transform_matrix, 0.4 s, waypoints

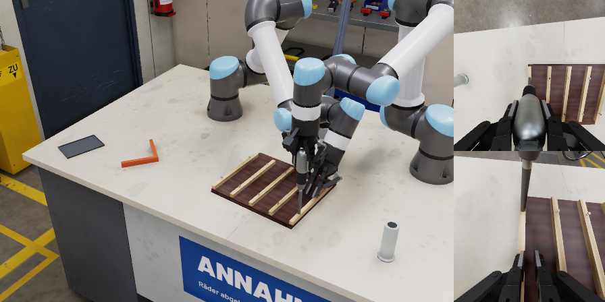R 421 141 52, 50 -17 -85, -10 -99 14, 14. L 523 142 215, -1 0 -100, -10 -99 0, 35. Camera 1658 631 1026, -71 -46 -54, -54 84 -2
right matrix: 0.860 -0.097 0.501 0.421 -0.014 -0.986 -0.167 0.141 0.511 0.136 -0.849 0.052; gripper: 0.014
left matrix: 0.995 -0.101 -0.006 0.523 -0.101 -0.995 -0.001 0.142 -0.006 0.001 -1.000 0.215; gripper: 0.035

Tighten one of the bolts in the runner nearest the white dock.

right matrix: 0.860 -0.098 0.501 0.421 -0.014 -0.986 -0.169 0.141 0.511 0.138 -0.849 0.051
left matrix: 0.995 -0.101 -0.002 0.522 -0.101 -0.995 -0.001 0.142 -0.002 0.001 -1.000 0.211; gripper: 0.026
